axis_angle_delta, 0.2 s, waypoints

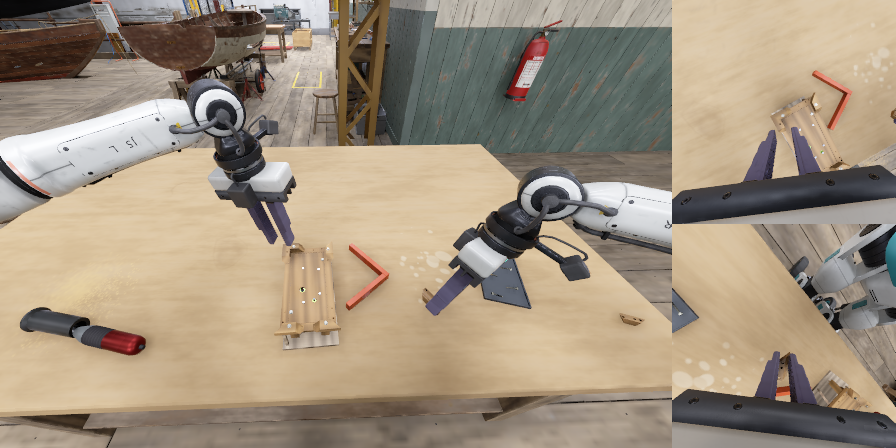R 378 -206 836, -8 30 -95, -56 77 29, 16. L 499 101 905, 4 -16 -99, -28 -95 14, 28. Base. Camera 153 -3 1263, 73 -2 -68, -3 -100 0

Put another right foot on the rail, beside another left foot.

right position: 1.1 2.1 1.3; rotation: 0.77 0.38 -0.51 9.3; gripper: 1.0
left position: 0.2 0.2 0.9; rotation: -0.42 -0.26 -0.87 9.2
base: 0.0 0.0 0.0
